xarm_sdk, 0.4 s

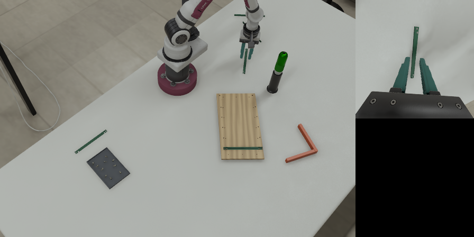R 135 297 33, 0 0 -100, -82 -57 0, 24. Camera 769 -769 1345, -39 39 -83, 71 71 0
arm.set_servo_cartesian([134.8, 297.4, 32.6, -179.8, 0.2, -55.3])
arm.set_gripper_position(254)

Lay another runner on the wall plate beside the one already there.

arm.set_servo_cartesian([130.2, 290.4, 21.5, -179.7, 0.2, -54.7])
